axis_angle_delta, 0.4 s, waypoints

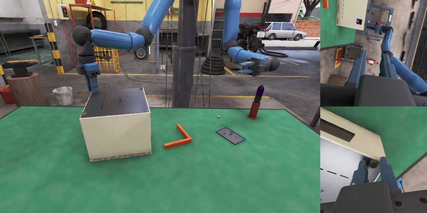R 318 -704 214, 0 1 -100, -90 -45 0, 26. L 429 42 276, 0 -100 -2, 0 -2 100, 28. Base. Camera 1082 -667 492, -83 32 -46, 35 94 1

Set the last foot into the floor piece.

right position: 0.0 0.0 0.8
left position: 0.0 -2.1 -3.8; rotation: 0.90 0.31 -0.31 25.6; gripper: 3.4
base: 0.0 0.0 0.0
